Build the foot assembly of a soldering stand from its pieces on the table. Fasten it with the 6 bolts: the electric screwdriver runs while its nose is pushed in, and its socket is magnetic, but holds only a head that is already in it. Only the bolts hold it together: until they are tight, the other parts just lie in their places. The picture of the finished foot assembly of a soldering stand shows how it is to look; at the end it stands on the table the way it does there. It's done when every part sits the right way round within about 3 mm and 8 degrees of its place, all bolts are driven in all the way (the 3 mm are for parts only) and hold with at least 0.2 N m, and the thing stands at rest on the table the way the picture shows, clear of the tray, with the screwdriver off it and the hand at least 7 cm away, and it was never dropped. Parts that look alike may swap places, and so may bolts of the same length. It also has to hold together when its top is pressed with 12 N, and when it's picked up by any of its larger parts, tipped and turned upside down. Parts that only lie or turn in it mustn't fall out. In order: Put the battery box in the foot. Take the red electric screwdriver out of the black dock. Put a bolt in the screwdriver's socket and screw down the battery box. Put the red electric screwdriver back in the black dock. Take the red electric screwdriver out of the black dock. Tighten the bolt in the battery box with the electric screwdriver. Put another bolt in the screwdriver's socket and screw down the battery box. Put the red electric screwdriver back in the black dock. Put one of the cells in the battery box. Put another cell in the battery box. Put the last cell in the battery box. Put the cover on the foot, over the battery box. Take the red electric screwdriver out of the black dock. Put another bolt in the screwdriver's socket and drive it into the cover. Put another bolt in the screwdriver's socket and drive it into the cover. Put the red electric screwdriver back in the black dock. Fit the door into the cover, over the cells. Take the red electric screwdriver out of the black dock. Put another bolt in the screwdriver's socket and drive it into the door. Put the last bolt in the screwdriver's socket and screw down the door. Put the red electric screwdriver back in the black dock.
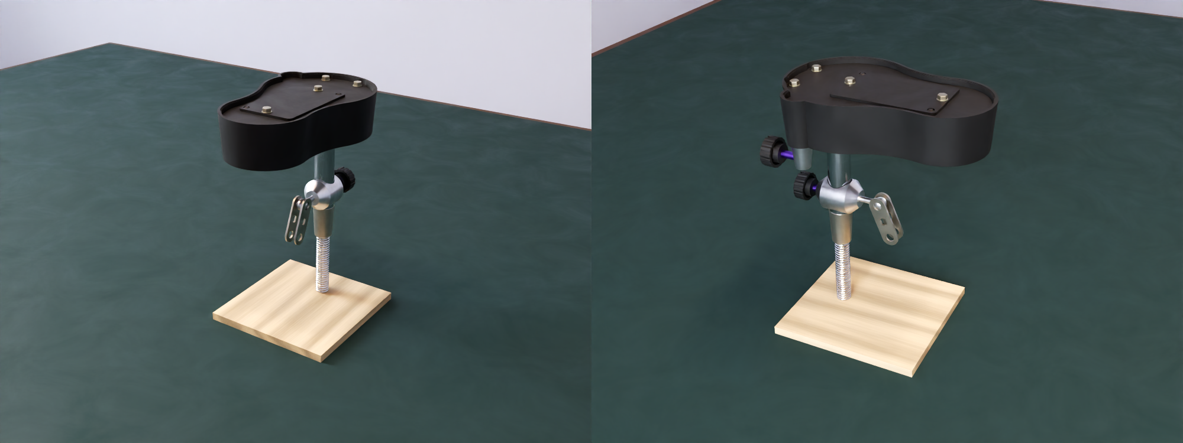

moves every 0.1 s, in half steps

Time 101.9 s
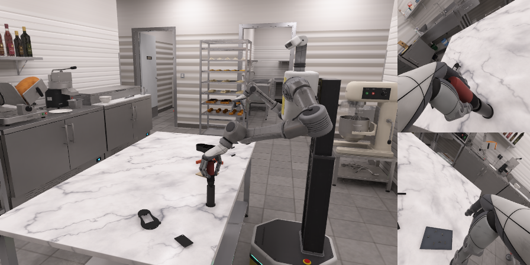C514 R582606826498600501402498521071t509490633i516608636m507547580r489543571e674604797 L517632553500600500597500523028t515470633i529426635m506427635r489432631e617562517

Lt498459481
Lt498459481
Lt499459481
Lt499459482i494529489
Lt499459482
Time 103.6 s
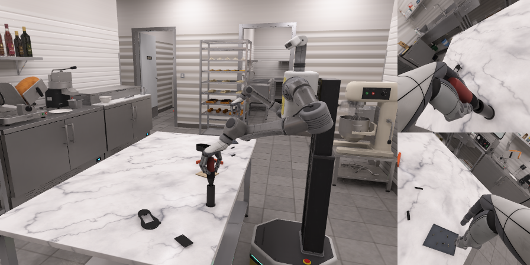C514 R577615826505600500401505491011t515531636i518569638m507547575r489544567e671601800 L517627553499600501597501523029t515471634i522425635m505427635r489432631e617557516

R471574496495442496500t499518492i502484492m500500497r500500497 L506422501499500502500t499458481
R469580495496444498500t497505495i500496495m500500497r500501497 L507416503t499458481
R472586494497446503500t498509493i501492493m500500497r500501497e450506495 L504414511501504498500t498458481m502514495e497442497
R474590495496450505500t499512492i502488490m500500497r500501497 L496416523503510497500t498458481
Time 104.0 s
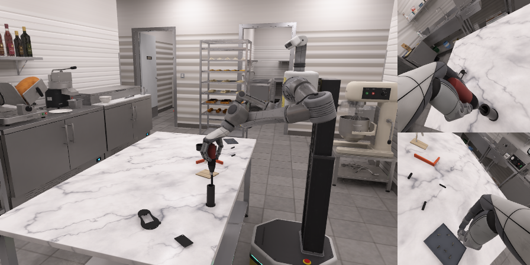C514 R570632825507600500413506452000t518544629i519557631m507547572r489544563e661599802 L518610554499600501598501522029t515471634i522425635m505427635r489432631e619547514

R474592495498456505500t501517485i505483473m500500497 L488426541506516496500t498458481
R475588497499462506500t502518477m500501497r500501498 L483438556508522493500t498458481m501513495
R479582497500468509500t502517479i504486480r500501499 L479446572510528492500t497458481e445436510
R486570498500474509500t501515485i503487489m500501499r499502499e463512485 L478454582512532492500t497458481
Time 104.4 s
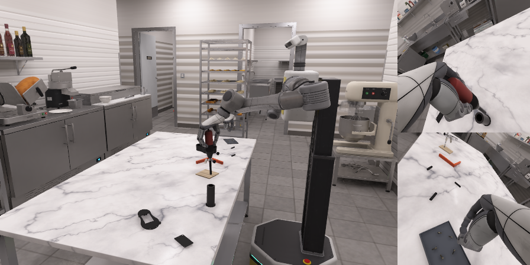C514 R564651824503600499430502428000t519545618i521556617m507548568r489546561e651601799 L514598566504600506600496507029t515471634i522425635m506427635r489432631e612536515

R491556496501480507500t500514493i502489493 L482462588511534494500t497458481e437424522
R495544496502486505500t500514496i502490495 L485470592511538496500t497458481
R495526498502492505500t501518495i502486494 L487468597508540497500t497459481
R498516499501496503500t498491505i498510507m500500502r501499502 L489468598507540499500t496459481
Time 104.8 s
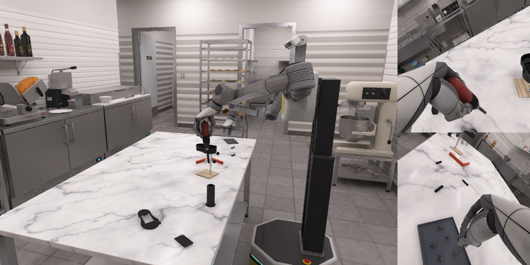C514 R562661823499600500439499421000t519546619i521556618m507548568r488547560e646603797 L511592585511599511597492479029t515471634i522425635m506427635r489432631e598517522

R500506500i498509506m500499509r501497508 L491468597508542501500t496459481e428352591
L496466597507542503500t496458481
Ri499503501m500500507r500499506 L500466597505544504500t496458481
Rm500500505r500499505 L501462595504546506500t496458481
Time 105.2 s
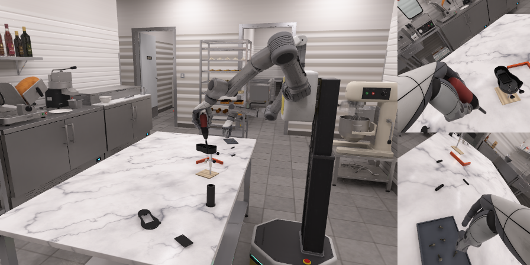C514 R562662823499600500439499421003t517537622i519565624m507547577r489544568e646604797 L509586606513599510586494450029t515471634i522425635m506427635r489432631e585492540

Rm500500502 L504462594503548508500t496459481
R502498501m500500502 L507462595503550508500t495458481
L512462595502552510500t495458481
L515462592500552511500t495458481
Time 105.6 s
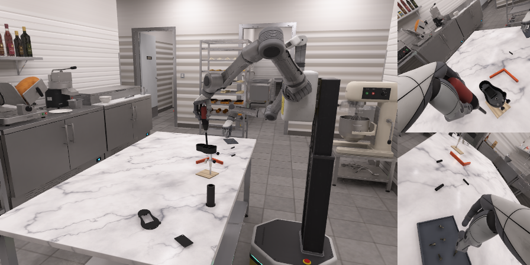C514 R562662824499600500439499421003t517537622i519565624m507547580r489543572e646604797 L510579626511599507563499422029t515471634i522425635m506427635r489432631e577487550

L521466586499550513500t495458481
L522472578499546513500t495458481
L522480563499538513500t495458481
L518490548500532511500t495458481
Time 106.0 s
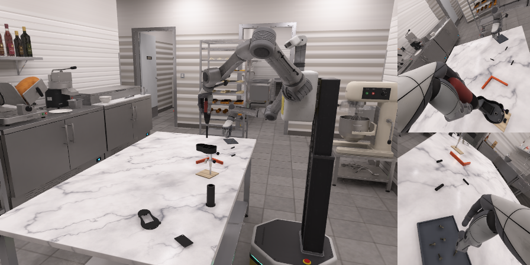C514 R562662824499600500439499421003t517537622i519565624m507547580r489543572e646604797 L514574643504600502534501406029t515471634i522425635m506427635r489432631e570487557

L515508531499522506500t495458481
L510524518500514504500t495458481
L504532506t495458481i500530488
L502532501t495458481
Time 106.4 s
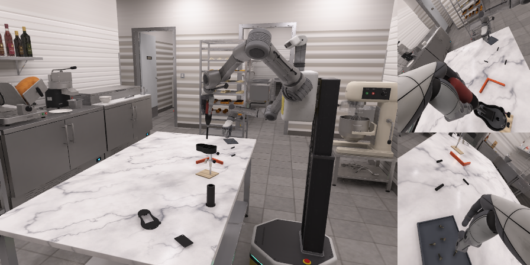C514 R562662824499600500439499421003t517537622i519565624m507547580r489543572e646604797 L515578648500600501523501403029t515471634i522426635m507427635r489432631e566488560

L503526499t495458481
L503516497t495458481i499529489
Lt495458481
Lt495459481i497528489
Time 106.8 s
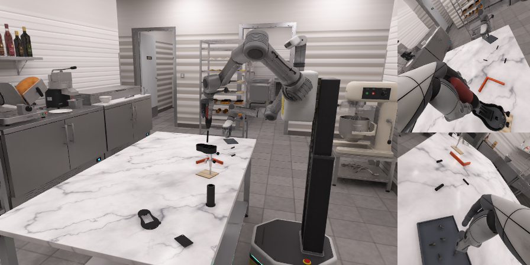C514 R562662824499600500439499421003t517537622i519565624m507547580r489543572e646604797 L515583648500600501523501403028t515471634i528426635m508427635r489432631e565489562

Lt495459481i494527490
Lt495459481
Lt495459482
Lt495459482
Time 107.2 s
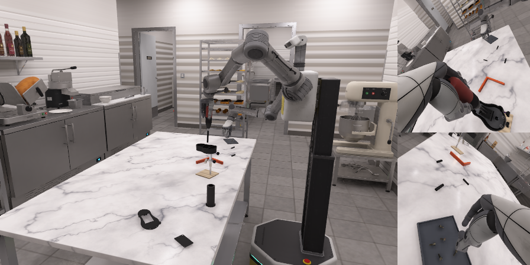C514 R562662824499600500439499421003t517537622i519565624m507547580r489543572e646604797 L515583648500600502523501403028t515471633i527426636m508427635r489432631e565489562

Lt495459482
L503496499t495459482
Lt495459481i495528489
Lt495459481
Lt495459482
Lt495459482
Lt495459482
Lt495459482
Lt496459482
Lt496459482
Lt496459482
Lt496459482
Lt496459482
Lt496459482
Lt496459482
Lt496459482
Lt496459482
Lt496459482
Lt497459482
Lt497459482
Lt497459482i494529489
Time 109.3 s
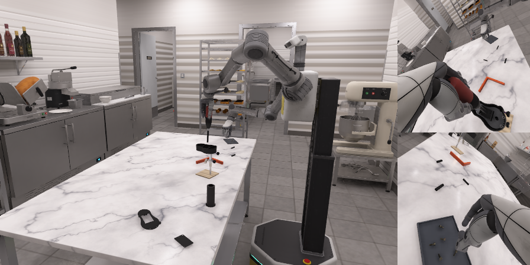C514 R562662824499600500439499421003t517537622i519565624m507547580r489543572e646604797 L515583648500600502523501403028t515471633i528426636m508427635r489432631e565489562

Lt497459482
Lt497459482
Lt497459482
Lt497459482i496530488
